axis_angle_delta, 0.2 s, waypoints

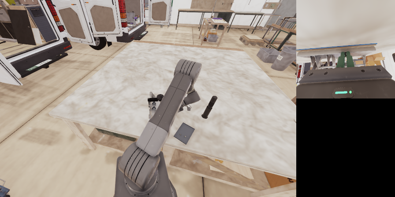R 510 -257 33, 14 78 -61, -98 18 0, 6. Base. Camera -86 -13 736, 73 -10 -68, -13 -99 0

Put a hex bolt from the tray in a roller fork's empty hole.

position: -0.1 0.0 -0.1; rotation: -0.61 0.02 -0.79 0.1; gripper: 0.6
base: 0.0 0.0 0.0
